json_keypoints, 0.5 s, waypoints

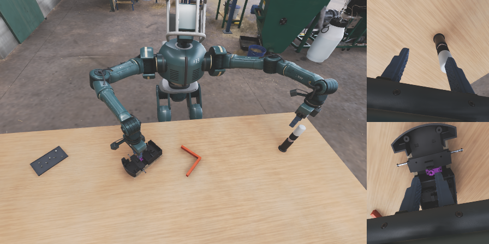R 542 -294 108, 0 -1 -100, -80 -60 0, 25. L 545 480 259, 0 0 -100, -50 87 0, 62. Base. Camera 1002 -190 863, -64 15 -75, 16 99 6
{"right": {"points": [541.2, -292.8, 228.0, 559.6, -280.1, 108.0, 523.9, -307.2, 108.1]}, "left": {"points": [544.7, 480.5, 379.3, 524.3, 516.0, 259.2, 565.2, 444.7, 259.4]}, "base": [0.0, 0.0, 0.000]}

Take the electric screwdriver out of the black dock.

{"right": {"points": [541.4, -291.1, 228.5, 559.8, -278.7, 108.4, 524.1, -305.8, 108.5]}, "left": {"points": [544.6, 482.3, 378.4, 524.2, 517.5, 258.3, 565.1, 446.2, 258.6]}, "base": [0.0, 58.7, 0.000]}
